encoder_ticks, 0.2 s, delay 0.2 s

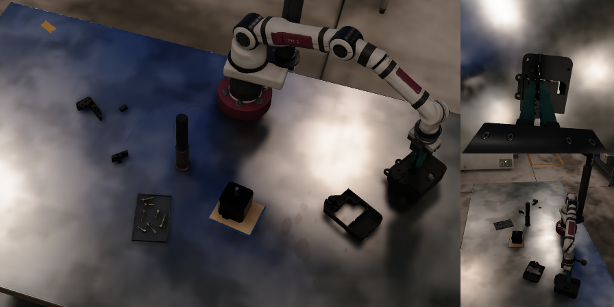R joints -73 62 52 -13 76 78, 131 542 80, -12 8 -99, 51 86 1, 7. Camera 1371 277 1568, -59 -13 -80, -29 96 5
1219,2754,2634,1905,2914,2941,7

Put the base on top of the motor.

1271,2568,2944,1956,2748,3113,0
